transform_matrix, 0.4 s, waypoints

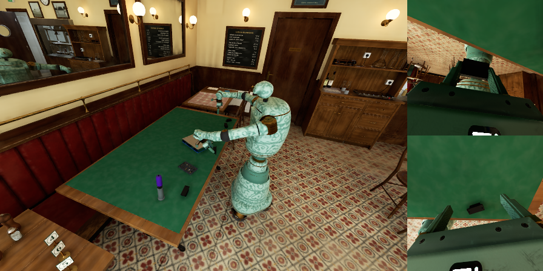R 437 -569 190, 0 0 -100, 0 -100 0, 110. L 445 95 93, -69 -4 -72, 4 -100 1, 57. Base. Camera 435 1353 996, 7 -85 -52, -99 -11 4
right matrix: 1.000 0.000 -0.002 0.437 0.000 -1.000 0.004 -0.569 -0.002 -0.004 -1.000 0.190; gripper: 0.110
left matrix: 0.722 0.037 -0.691 0.445 0.017 -0.999 -0.036 0.095 -0.691 0.014 -0.722 0.093; gripper: 0.057
base: 0.000 0.000 0.000

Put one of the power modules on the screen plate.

left matrix: 0.909 -0.112 -0.401 0.490 -0.188 -0.970 -0.155 0.060 -0.371 0.216 -0.903 0.118; gripper: 0.046
